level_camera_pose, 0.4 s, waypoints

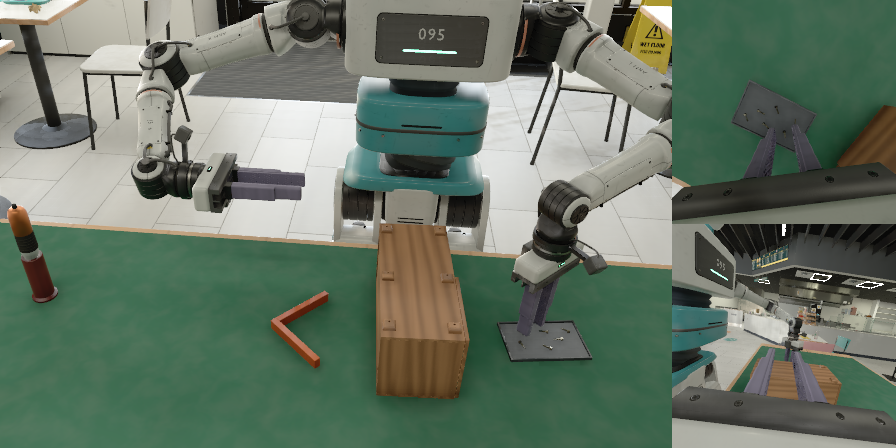R -62 546 900, 100 0 -10, -10 0 -100, 34. L 366 771 800, 0 100 0, -79 0 -61, 30. Base. Camera 813, 1 57 82, 100 -1 0
R484637475600500490490500400034 L591693450500600500421500439030 B500500500

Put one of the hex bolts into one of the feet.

R484637475599500490490501401034 L592694450500600500421500438030
